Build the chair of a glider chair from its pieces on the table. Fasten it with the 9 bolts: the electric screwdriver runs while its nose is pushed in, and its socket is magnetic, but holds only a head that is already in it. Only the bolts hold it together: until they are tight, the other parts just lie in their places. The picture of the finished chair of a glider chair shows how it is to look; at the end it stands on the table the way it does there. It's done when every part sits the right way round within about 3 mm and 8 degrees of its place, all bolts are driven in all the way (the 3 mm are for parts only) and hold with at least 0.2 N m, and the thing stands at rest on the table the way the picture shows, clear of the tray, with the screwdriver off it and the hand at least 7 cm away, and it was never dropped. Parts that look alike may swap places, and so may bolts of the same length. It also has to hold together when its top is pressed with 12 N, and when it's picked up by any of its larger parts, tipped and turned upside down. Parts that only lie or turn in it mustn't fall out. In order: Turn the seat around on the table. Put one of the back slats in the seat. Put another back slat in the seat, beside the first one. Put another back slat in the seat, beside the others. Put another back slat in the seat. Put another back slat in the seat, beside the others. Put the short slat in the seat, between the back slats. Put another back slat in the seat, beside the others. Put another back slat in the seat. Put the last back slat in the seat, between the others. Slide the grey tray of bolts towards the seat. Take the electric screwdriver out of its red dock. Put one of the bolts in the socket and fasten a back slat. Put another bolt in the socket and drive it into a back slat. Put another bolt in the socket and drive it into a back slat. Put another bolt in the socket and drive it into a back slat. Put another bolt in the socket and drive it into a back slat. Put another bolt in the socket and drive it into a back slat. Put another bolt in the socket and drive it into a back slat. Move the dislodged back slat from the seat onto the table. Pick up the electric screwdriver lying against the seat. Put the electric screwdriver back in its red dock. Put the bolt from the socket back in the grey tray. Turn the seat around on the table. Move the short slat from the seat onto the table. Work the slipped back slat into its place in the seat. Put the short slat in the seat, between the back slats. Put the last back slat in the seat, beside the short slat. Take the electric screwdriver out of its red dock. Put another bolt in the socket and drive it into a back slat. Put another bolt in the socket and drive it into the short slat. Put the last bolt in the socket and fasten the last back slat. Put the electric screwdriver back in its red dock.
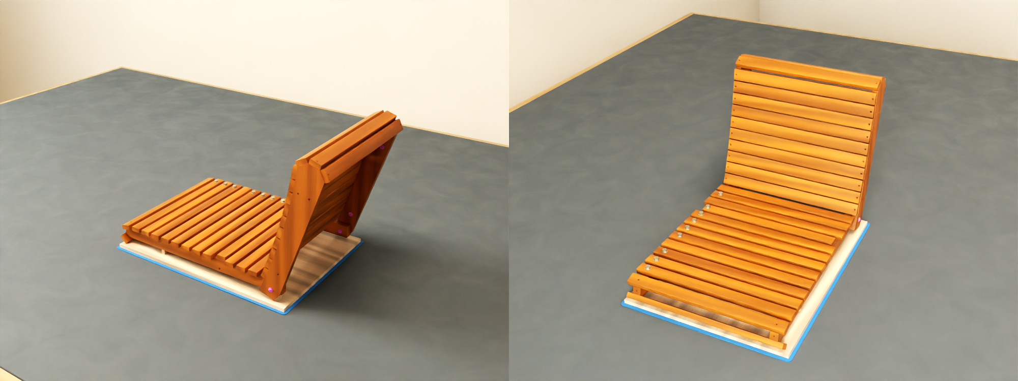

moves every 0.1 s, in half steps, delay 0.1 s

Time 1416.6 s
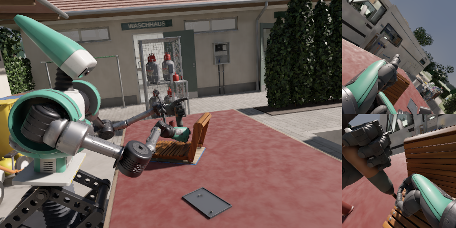C513 R510603551505557582600500494000t518542605i520549607m506545564r490543556l478542552e465578430 L509564537512507401402516489000t554400578i523462560m505464569r489466569l472460572e399591575

hold
hold
hold
hold
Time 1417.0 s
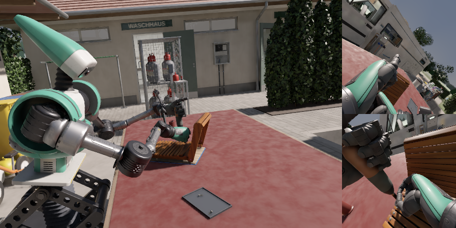C513 R510603551505557582600500494000t518542605i520549607m506545564r490543556l478542552e465578430 L509564537512507401402516489000t554400578i523462560m505464569r489466569l472460572e399591575

hold
hold
hold
hold
